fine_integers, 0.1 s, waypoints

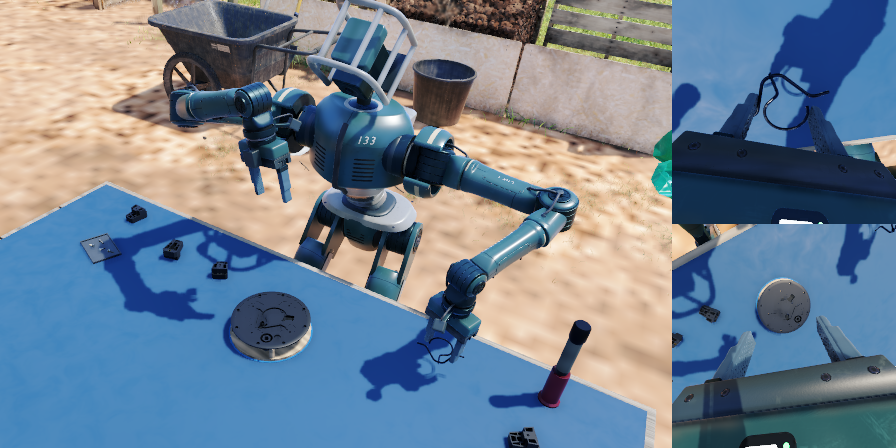R 413 -24 345, 0 23 -97, 20 95 23, 78. L 378 411 76, 1 -7 -100, -35 -94 6, 64. Base. Camera 1257 552 980, -74 -36 -57, -48 87 7
41317,-2368,34539,-3146,-30801,-3611,7800,37752,41134,7597,30313,-5407,354,6372,0,0,0

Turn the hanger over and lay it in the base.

41170,-3057,31853,-6124,-28815,-7120,7800,38092,34296,10573,27912,-3442,597,5384,33,55,-1
